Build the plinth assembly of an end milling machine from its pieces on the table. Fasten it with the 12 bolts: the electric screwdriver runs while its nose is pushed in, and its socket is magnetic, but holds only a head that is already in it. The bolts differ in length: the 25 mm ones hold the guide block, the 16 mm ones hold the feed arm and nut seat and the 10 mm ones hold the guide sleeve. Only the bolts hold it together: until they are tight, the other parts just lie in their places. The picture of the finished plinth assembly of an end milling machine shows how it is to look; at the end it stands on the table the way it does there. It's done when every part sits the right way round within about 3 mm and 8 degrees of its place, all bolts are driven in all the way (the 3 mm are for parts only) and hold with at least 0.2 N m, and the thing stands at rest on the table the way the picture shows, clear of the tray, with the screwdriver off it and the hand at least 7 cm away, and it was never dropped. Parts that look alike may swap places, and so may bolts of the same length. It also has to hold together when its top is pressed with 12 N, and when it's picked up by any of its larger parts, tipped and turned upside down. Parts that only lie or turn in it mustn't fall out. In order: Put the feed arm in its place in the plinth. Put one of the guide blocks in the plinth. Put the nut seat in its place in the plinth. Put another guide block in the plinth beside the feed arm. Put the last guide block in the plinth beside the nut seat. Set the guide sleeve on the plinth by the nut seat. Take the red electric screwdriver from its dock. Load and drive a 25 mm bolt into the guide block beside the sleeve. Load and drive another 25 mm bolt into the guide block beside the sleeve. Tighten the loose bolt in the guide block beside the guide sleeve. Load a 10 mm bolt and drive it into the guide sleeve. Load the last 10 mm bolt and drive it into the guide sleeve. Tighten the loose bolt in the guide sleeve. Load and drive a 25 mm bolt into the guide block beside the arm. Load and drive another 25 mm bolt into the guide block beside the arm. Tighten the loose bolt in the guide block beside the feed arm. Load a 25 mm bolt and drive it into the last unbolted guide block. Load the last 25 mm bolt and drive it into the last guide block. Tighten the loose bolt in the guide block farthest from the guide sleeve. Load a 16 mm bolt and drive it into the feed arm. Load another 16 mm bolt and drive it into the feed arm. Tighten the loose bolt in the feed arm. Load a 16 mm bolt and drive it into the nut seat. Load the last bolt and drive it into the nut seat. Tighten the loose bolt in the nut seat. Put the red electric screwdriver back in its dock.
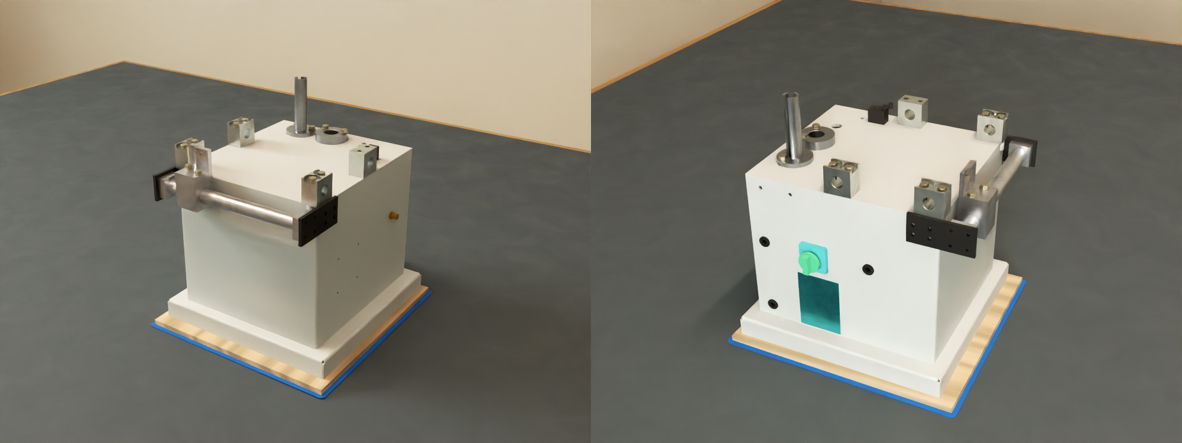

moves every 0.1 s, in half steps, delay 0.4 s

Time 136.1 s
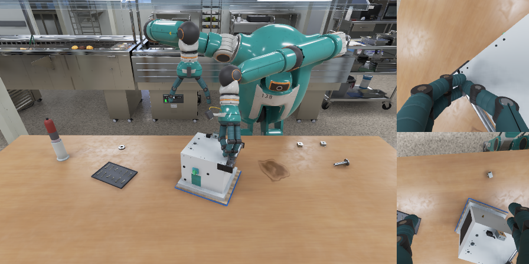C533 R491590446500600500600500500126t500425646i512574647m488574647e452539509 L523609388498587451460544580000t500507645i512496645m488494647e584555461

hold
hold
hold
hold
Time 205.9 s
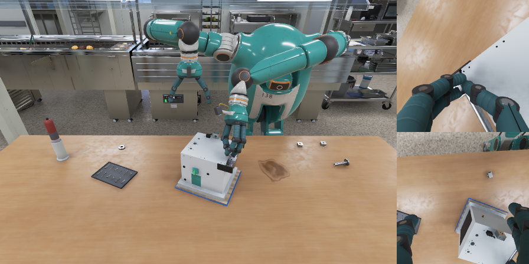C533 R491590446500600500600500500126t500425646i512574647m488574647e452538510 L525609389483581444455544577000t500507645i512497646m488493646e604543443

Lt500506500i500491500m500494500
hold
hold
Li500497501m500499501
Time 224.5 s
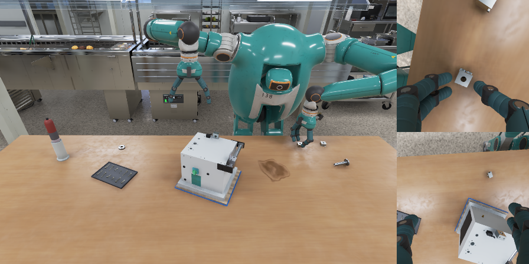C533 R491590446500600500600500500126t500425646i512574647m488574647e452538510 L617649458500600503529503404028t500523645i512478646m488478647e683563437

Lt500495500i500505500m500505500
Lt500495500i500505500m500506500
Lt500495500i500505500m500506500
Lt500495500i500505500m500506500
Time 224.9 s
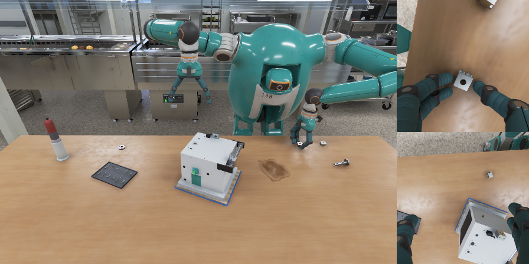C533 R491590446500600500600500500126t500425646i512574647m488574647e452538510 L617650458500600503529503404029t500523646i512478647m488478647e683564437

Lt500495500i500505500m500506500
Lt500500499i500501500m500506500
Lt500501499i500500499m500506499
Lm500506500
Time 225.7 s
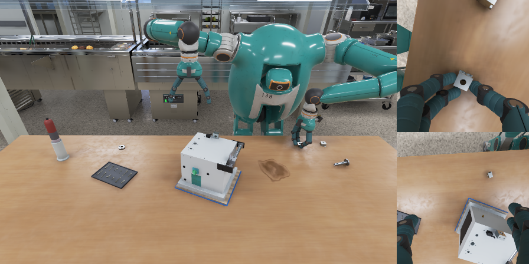C533 R491590446500600500600500500126t500425646i512574647m488574647e452538510 L617650458500600503529503404014t500518645i512483647m488491647e683564437

Lt500496499
Li500505499
hold
Lt500497499
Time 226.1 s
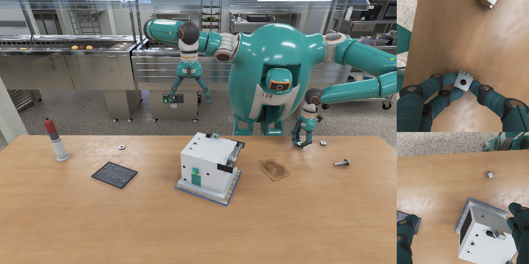C533 R491590446500600500600500500126t500425646i512574647m488574647e452538510 L617650458500600503529503404011t500517645i512483647m488494646e683564437

Lm500501500
Lt500496499
hold
Li500505498
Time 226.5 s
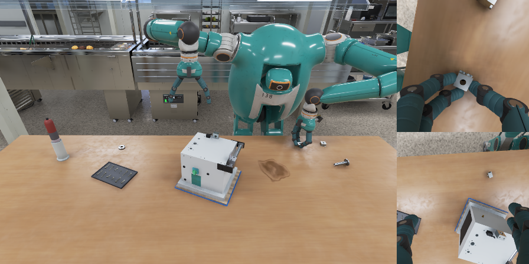C533 R491590446500600500600500500126t500425646i512574647m488574647e452538510 L617650458500600503529503404010t500516645i512484647m488495646e683564437

hold
hold
hold
hold
hold
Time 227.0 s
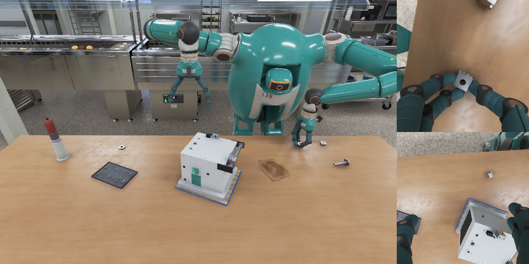C533 R491590446500600500600500500126t500425646i512574647m488574647e452538510 L617650458500600503529503404010t500516645i512483647m488495646e683564437

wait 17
Lt500497499
hold
hold
hold
hold
hold
hold
hold
hold
R506498498499500498500t500507500i500493500m500493500 L500496500
R517492493496502493500t500512500i500488500m500488500 L500488500
R535484484490506485500t500511500i500489500m500489500 L498474497498504501500
R557476469484510477500t500509499i500490499m500490499 L492460491498510504500
R573472461480512470500t500507500i500489500m500489500 L479448480496522508500
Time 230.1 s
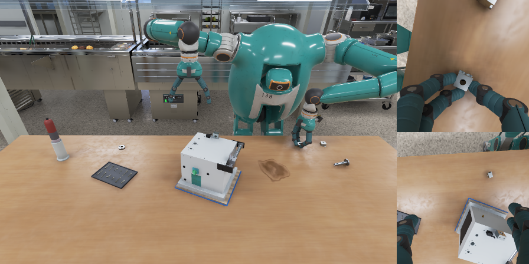C533 R492590446500600500600500500126t500427646i512572647m488572647e452538509 L617650458500600503529503404010t500516645i512483647m488495646e683564437

R579468459479514468500t500506500i500489500m500489500 L462442465492540513500e495446496
R583466462479514466500t500506500i500488500m500488500 L449438452488554518500
R583466462478512464500t500507500i500489500m500489500 L443438444485562520500
R581468463480512463500t500507500i500489500m500489500 L439438442480568521500
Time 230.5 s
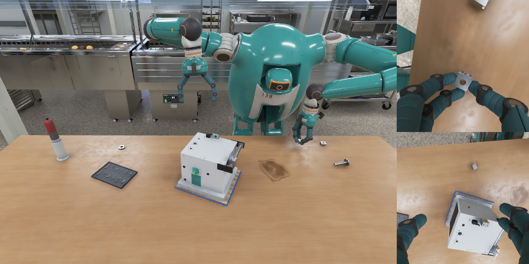C533 R503585440515598488599484494100t500440646i512557647m488557647e452536508 L614642456497600501521502402010t500516645i512483647m488495646e684558437

R580468461480512463500t500508500i500488500m500488500 L437434441476572521500e496456501
R581468460482512462500t500508500i500488500m500488500 L438432443472572519500
R582470457482512462500t500509500i500488500m500488500 L439430445467574519500
R579474459484510465500t500509500i500488500m500488500 L438428447462576518500e499466506
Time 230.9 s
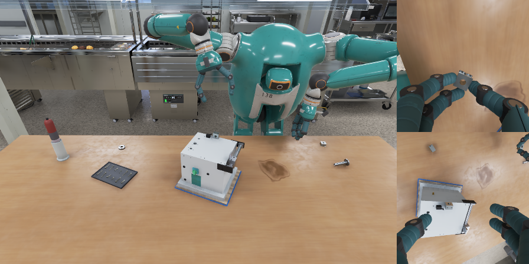C533 R522578431537589472591459489079t500448646i512544647m488544647e453534506 L602628445482598494476490403010t500516645i512483647m488495646e683548437

R570484465487506470500t500509500i500488500m500488500 L442430450456576517500
R553494472490504478500t500512500i500494500m500494500 L444432453450576515500
R534502482494504487500t500512500i500495500m500495500 L447436456446574512500
R518506491497502495500t500512500 L449436460443572512500i500506498e498480504
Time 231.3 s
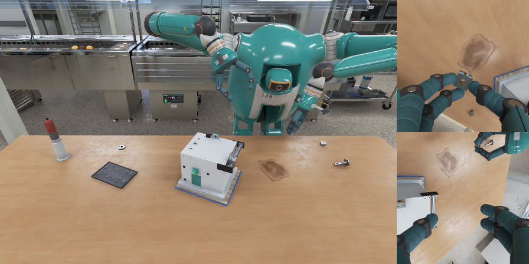C533 R540571422555572458576435489055t500458646i512530647m488530647e456530501 L588613432463592487433464435010t500516645i512483647m488495646e682539437

Rt500503499i500496499m500496499 L452440467439570510500
Rt500509497i500491497m500491497 L455442472435566507500
Rt500515495i500487496m500487496 L456446477432562507500e497488502
Rt500515495 L457448478430558506500
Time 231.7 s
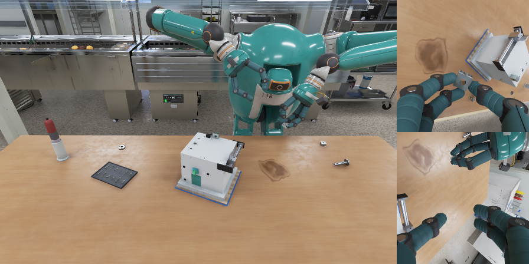C533 R548570418561564453568427491034t500471646i512523647m488523647e458525497 L576599423445581478418443496010t500516645i512483647m488495646e681535438

Rt500508498i500495499m500495499 L460452483428552505500
Rt500493504i500510503m500510503 L468460488435544503500
L477472494451532502500e496500498
L485484496469518501500
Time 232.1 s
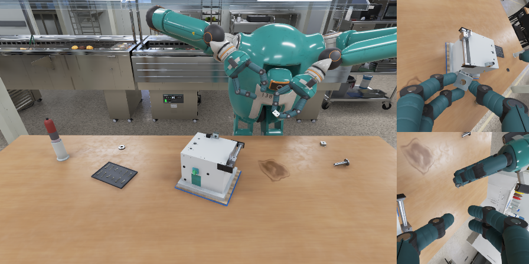C533 R548570418561563453568427491010t500485642i512511644m488511644e458525497 L566586417429565471434454559010t500516645i512484647m488495646e680532438

L493494500487508502500
L497496499
L500500500
hold
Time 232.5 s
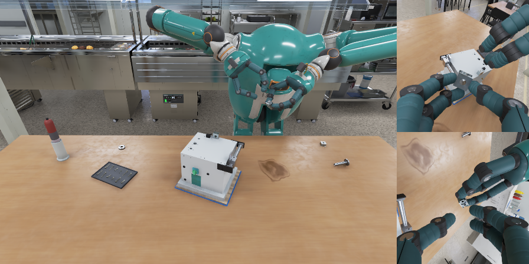C533 R548571418561564453568427491024t500479645i512520646m488520646e458526497 L560580415421552468453481586010t500516645i512484647m488495646e679532438

hold
hold
hold
hold
hold
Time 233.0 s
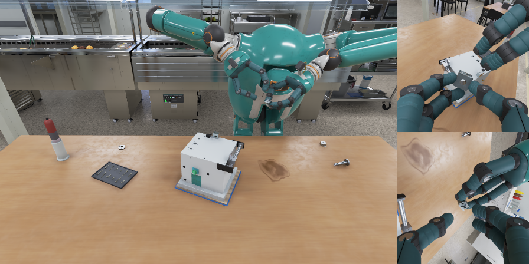C533 R548570418561563453568427491026t500478646i512521646m488521646e458526497 L560579415420551468454482587010t500516645i512484647m488495646e679533438

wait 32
R503502498i500499500m500499500
R508506494501500497500
R513512491502502496500t500502499
R517518486502504496500t500505498i500497499m500497499
R519520485499502496500
R518518488
R513514491t500502500
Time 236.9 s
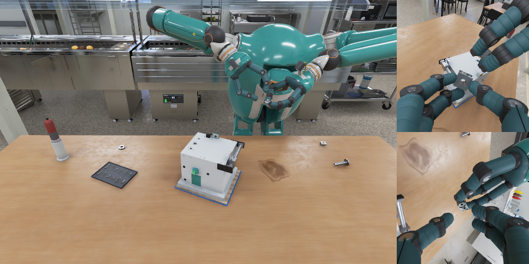C533 R550572417562563453567426490025t500478646i512520646m488520646e459525495 L560579415420551468454482587010t500516645i512484647m488495646e679533438

R508508494i500499500m500499500
R505502497
Rt500501500i500499500m500499500
Rt500501500i500499500m500499500
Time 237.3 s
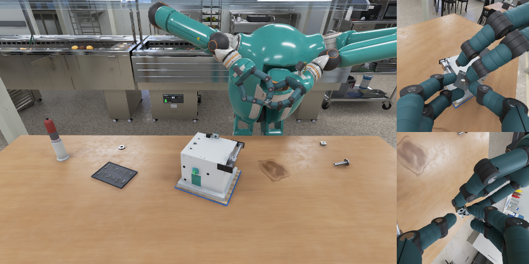C533 R553575414563562453565425490019t500482644i512518646m488518646e462522491 L560579415420551468454482587010t500516645i512484647m488495646e679533438

hold
Rt500501500i500499500m500499500
Rt500501500i500499500m500499500
Ri500499500m500499500
Rt500501500i500499500m500499500
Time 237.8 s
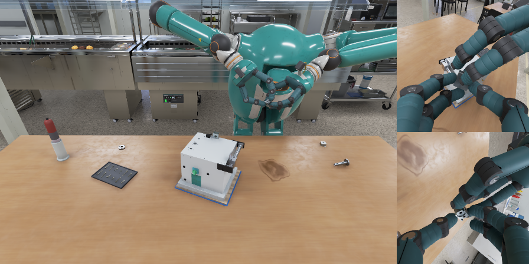C533 R554576414563562453565425490016t500484644i512517646m488517646e463521490 L560579415420551468454482587010t500516645i512484647m488495646e679533438

Rt500501500i500499500m500499500
hold
Rt500501500i500499500m500499500
Rt500501500
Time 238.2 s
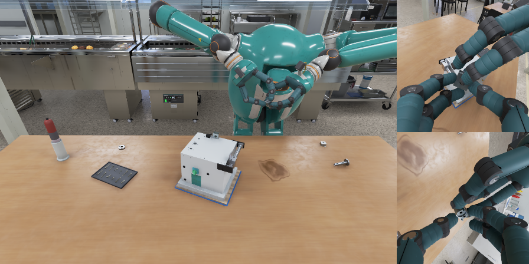C533 R554576414563562453565425490014t500485644i512516645m488516645e463521490 L560579415420551468454482587010t500516645i512484647m488495646e679533438

Ri500499500m500499500
Rt500501500
Rt500501500i500499500m500499500
hold
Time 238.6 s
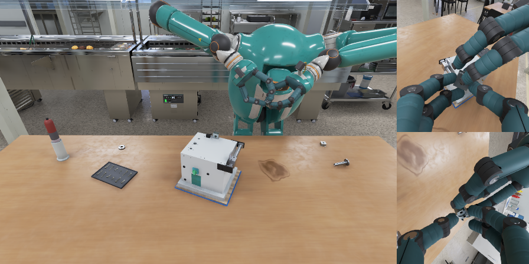C533 R554576414563562453565425490012t500486644i512515645m488515645e463521490 L560579415420551468454482587010t500516645i512484647m488495646e679533438

Rt500501500
Rt500502500i500499500m500499500
hold
hold
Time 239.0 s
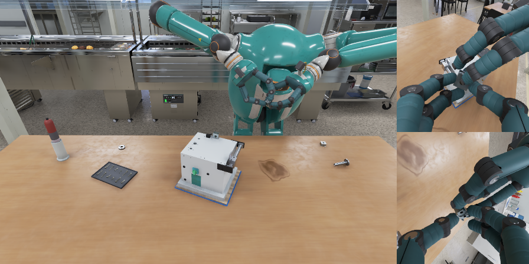C533 R554576414563562453565425490011t500486644i512514645m488514645e463521490 L560579415420551468454482587010t500516645i512484647m488495646e679533438

Ri500498500m500499500
Rt500502499
Rm500499500
hold
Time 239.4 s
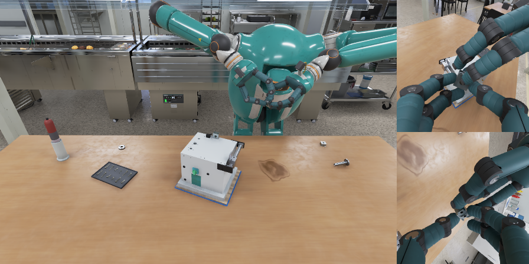C533 R554576414563562453565425490010t500487645i512514646m488513645e463521490 L560579415420551468454482587010t500516645i512484647m488495646e679533438

hold
Ri500498499
hold
hold
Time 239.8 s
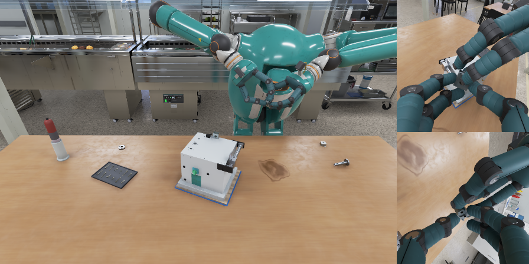C533 R554576414563562453565425490009t500487644i512514646m488513645e463521490 L560579415420551468454482587010t500516645i512484647m488495646e679533438

hold
hold
hold
hold
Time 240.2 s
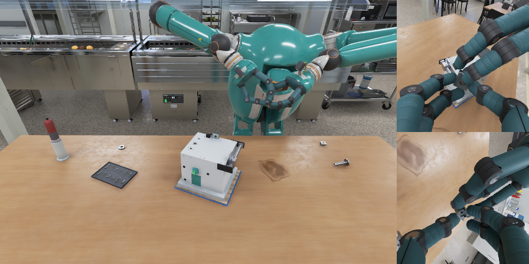C533 R554576414563562453565425490008t500487644i512514646m488512645e463521490 L560579415420551468454482587010t500516645i512484647m488495646e679533438

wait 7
Li500505499
Lt500499500i500502500
Lt500501500i500499500
Lt500502500i500498500m500498500
Lt500503500i500497500m500496500
Rt500501500 Lt500504500i500496500m500495500
Lt500509500i500492500m500483501
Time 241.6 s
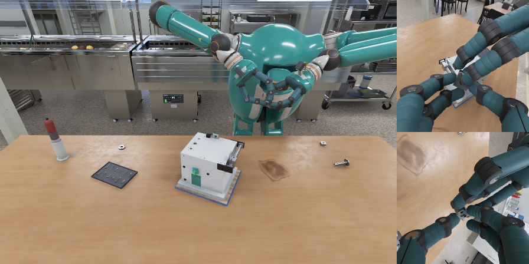C533 R554576414563562453565425490008t500487644i512514646m488512645e463521490 L560579415420551468454482587010t500516645i512483647m488495646e679533438

Lt500506500i500495499m500484501
hold
hold
Lm500497500
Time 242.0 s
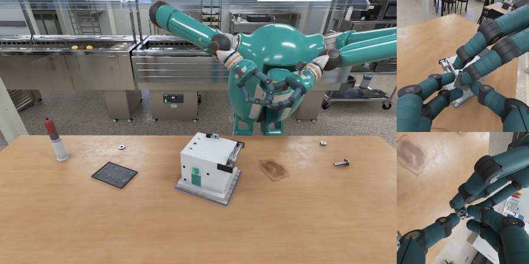C533 R554576414563562453565425490008t500487644i512514646m488512645e463521490 L560579415420551468454482587016t500519645i512480647m488492645e679533438

hold
hold
hold
hold
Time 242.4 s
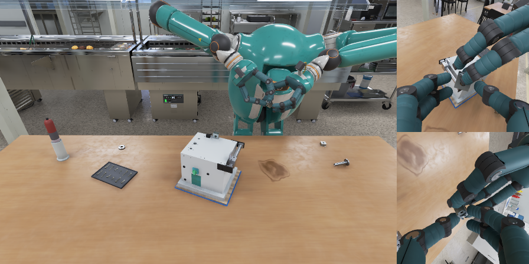C533 R554576414563562453565425490009t500487645i512514646m488512645e463521490 L560579415420551468454482587032t500525645i512475646m488477647e679533438

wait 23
R498500501 L506496501
R497498502 L512494504
R491496504499498503500 L520488508
R483500504497492507500 L527484511
R474516501492478517500i500497499 L528482513503500491500
R464536497487466528500 L522486512510500479500e488412529
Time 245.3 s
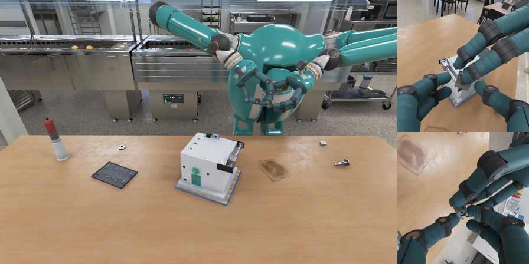C533 R554576414563562453565425490009t500487645i512514646m488512645e463521490 L561578416420551468454482587033t500525645i512475646m488476647e681532438

R462542494485460532500 L511488505513500469500
R464542493486462529500 L502492499515498461500e451428516
R468536492486462526500m500499500e506498487 L499490498515500458500
R463548491487456531500t500502499 L497500499522500449500e432478488
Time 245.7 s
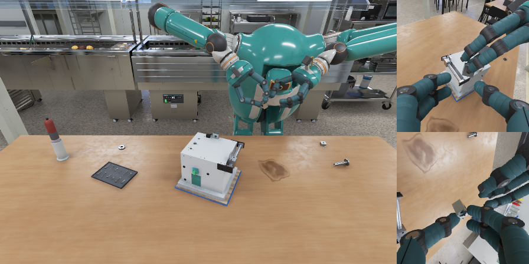C533 R550578414562566457573431500009t500487645i512513646m488512645e462523491 L566575418423555469453483586033t500525645i512475646m488476647e684528441

R458546487482444534500e515486476 L492486498525500440500
R454576492486442533500 L496514501533500430500
R463552488483448526500i500498500 L489488498526502432500
R474560498492466517500 L493504500524500443500
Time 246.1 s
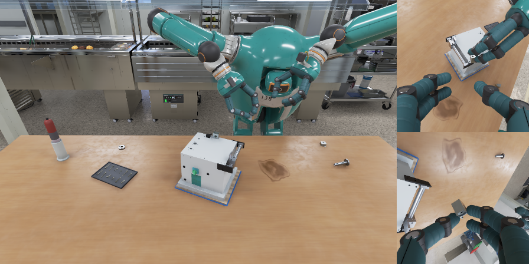C533 R541587412557575468581453535008t500487645i512513646m488512645e462525488 L567572417446581476448490584033t500525645i512475646m488476647e670509445

R488546496494482509500 L496498501517500460500
R496534498498494504500i500497499e510496486 L500500500509500477500
R498524501
R500512500
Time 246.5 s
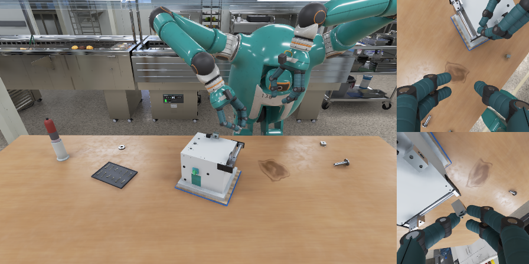C533 R532602412551584481570472565008t500488644i512514646m488511645e465526482 L567574418490599496445497583033t500525645i512475646m488476647e644508442

hold
R500502500
Rt500501500
hold
